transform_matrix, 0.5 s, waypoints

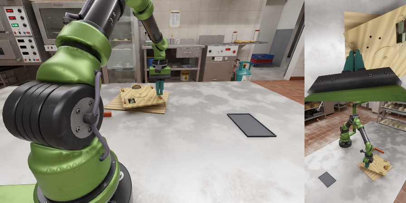R 473 -176 60, 0 0 -100, -4 100 0, 6. Camera -174 -122 314, 90 -2 -43, -3 -100 -1
matrix: -0.999 -0.037 -0.001 0.473 -0.037 0.999 0.000 -0.176 0.001 0.000 -1.000 0.060; gripper: 0.006

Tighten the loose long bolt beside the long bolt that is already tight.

matrix: -0.747 0.665 -0.002 0.470 0.665 0.747 -0.006 -0.180 -0.002 -0.006 -1.000 0.060; gripper: 0.009
